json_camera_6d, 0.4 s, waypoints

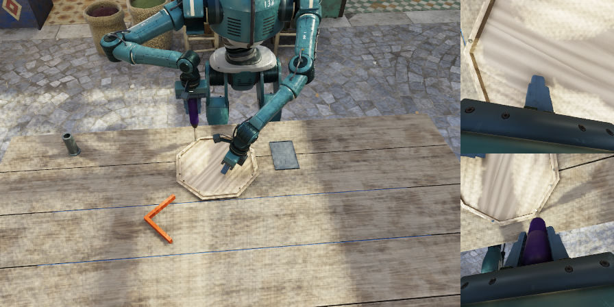R -138 -163 1332, -1 67 74, -100 6 -6, 33. L -21 63 1338, -38 63 68, 39 -56 73, 0. Base. Camera 1064, 0 -67 -75
{"right": {"position": [-0.138, -0.163, 1.332], "rotation": [0.086, 0.741, -0.666, -0.996, 0.060, -0.061], "gripper": 0.033}, "left": {"position": [-0.021, 0.063, 1.338], "rotation": [-0.842, -0.539, 0.029, 0.386, -0.563, 0.731], "gripper": 0.000}, "base": [0.000, 0.000, 0.000]}

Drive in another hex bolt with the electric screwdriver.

{"right": {"position": [-0.138, -0.184, 1.302], "rotation": [0.085, 0.730, -0.679, -0.996, 0.059, -0.062], "gripper": 0.000}, "left": {"position": [-0.021, 0.067, 1.342], "rotation": [-0.842, -0.538, 0.031, 0.385, -0.561, 0.733], "gripper": 0.000}, "base": [0.000, 0.000, 0.000]}
